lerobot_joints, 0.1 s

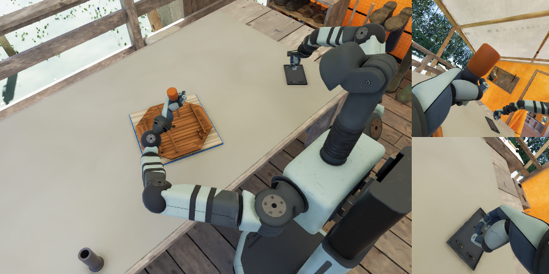R joints 144 43 -3 86 27 -14 -14, 525 -504 64, -7 17 -98, 78 -61 -16, 0, tips 15 32 91, 16 44 91, 6 37 58, -8 34 52. L joints 96 44 54 79 -59 -33 16, 550 95 261, -38 -91 15, -89 32 -31, 0, tips 29 -53 87, 17 -31 58, 5 -30 57, -8 -28 52. Torso joints 588. Base. Camera -74 531 994, 48 -39 -79, -66 -75 -4
{"right_j1.pos": 143.6, "right_j2.pos": 42.9, "right_j3.pos": -2.9, "right_j4.pos": 85.6, "right_j5.pos": 26.9, "right_j6.pos": -14.1, "right_j7.pos": -13.8, "right_grip.pos": 0, "right_thumb_x.pos": 15.1, "right_thumb_y.pos": 32.5, "right_thumb_z.pos": 90.6, "right_index_x.pos": 15.9, "right_index_y.pos": 43.7, "right_index_z.pos": 91.0, "right_middle_x.pos": 5.6, "right_middle_y.pos": 37.0, "right_middle_z.pos": 58.2, "right_ring_x.pos": -8.3, "right_ring_y.pos": 34.5, "right_ring_z.pos": 51.7, "left_j1.pos": 95.9, "left_j2.pos": 43.6, "left_j3.pos": 53.8, "left_j4.pos": 78.6, "left_j5.pos": -59.5, "left_j6.pos": -33.0, "left_j7.pos": 15.5, "left_grip.pos": 0, "left_thumb_x.pos": 29.4, "left_thumb_y.pos": -53.3, "left_thumb_z.pos": 86.7, "left_index_x.pos": 16.9, "left_index_y.pos": -30.6, "left_index_z.pos": 58.3, "left_middle_x.pos": 5.1, "left_middle_y.pos": -30.2, "left_middle_z.pos": 57.5, "left_ring_x.pos": -8.1, "left_ring_y.pos": -27.9, "left_ring_z.pos": 52.1, "t1.pos": 587.8, "forward.pos": 0.0, "left.pos": 0.0, "turn_left.pos": 0.0}

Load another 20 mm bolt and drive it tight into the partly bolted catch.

{"right_j1.pos": 142.7, "right_j2.pos": 40.8, "right_j3.pos": 0.1, "right_j4.pos": 84.4, "right_j5.pos": 30.8, "right_j6.pos": -19.0, "right_j7.pos": -7.4, "right_grip.pos": 0, "right_thumb_x.pos": 15.4, "right_thumb_y.pos": 33.6, "right_thumb_z.pos": 90.3, "right_index_x.pos": 16.1, "right_index_y.pos": 43.0, "right_index_z.pos": 90.2, "right_middle_x.pos": 5.6, "right_middle_y.pos": 36.7, "right_middle_z.pos": 57.8, "right_ring_x.pos": -8.3, "right_ring_y.pos": 34.4, "right_ring_z.pos": 51.0, "left_j1.pos": 94.1, "left_j2.pos": 40.1, "left_j3.pos": 56.2, "left_j4.pos": 80.4, "left_j5.pos": -64.8, "left_j6.pos": -31.6, "left_j7.pos": 10.4, "left_grip.pos": 1, "left_thumb_x.pos": 28.4, "left_thumb_y.pos": -55.4, "left_thumb_z.pos": 85.2, "left_index_x.pos": 17.9, "left_index_y.pos": -38.6, "left_index_z.pos": 47.3, "left_middle_x.pos": 4.7, "left_middle_y.pos": -39.3, "left_middle_z.pos": 46.6, "left_ring_x.pos": -8.7, "left_ring_y.pos": -37.0, "left_ring_z.pos": 44.2, "t1.pos": 587.9, "forward.pos": 0.0, "left.pos": 0.0, "turn_left.pos": 0.0}
